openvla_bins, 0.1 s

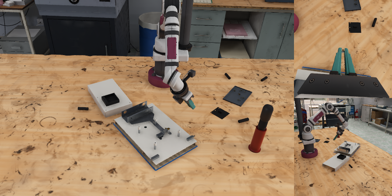R 194 33 1186, 42 44 79, 62 49 -61, 8. Camera 815, 0 -80 -60

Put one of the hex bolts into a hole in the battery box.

113 129 125 124 134 140 17
